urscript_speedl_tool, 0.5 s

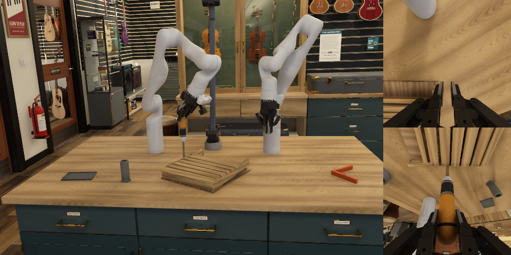R -57 365 1674, -42 84 34, -61 1 -79, 31. L 352 438 1673, -1 100 0, 79 1 -61, 14. Camera 633, -1 24 97, 100 4 0

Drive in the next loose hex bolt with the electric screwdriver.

speedl(in_tool([0.004, 0.000, 0.007, 0.00, 0.00, 0.00]), a=5) # right
rq_move(191) # right
speedl(in_tool([0.000, 0.000, 0.000, 0.00, 0.00, 0.00]), a=5) # left
rq_move(213) # left
